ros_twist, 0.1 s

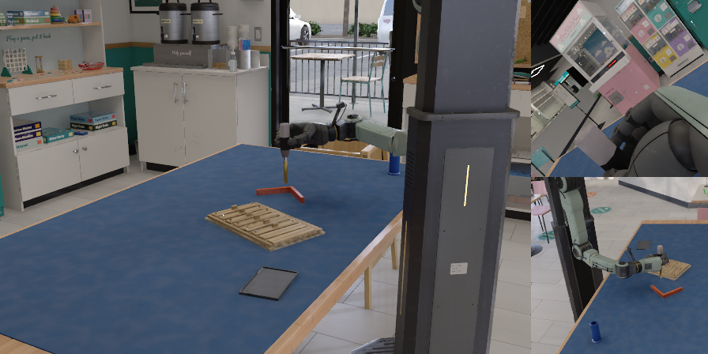R 313 388 208, -71 68 -18, 69 73 0, 23, tips 19 36 148, 31 77 150, 7 77 149, -14 52 67. Base. Camera -1552 682 637, 95 -12 -28, -12 -99 -1

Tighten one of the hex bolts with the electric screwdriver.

twist: {linear: {x: -0.112, y: 0.193, z: -0.026}, angular: {x: 0.04, y: -0.02, z: 0.39}}
gripper: {position: 0.008}
thumb: {thumb_x: 0.000, thumb_y: 0.000, thumb_z: 0.000}
index: {index_x: 0.000, index_y: 0.000, index_z: 0.000}
middle: {middle_x: 0.000, middle_y: 0.000, middle_z: 0.000}
ring: {ring_x: 0.000, ring_y: 0.000, ring_z: 0.000}
cmd_vel: {linear: {x: 0.000, y: 0.000}, angular: {z: 0.00}}
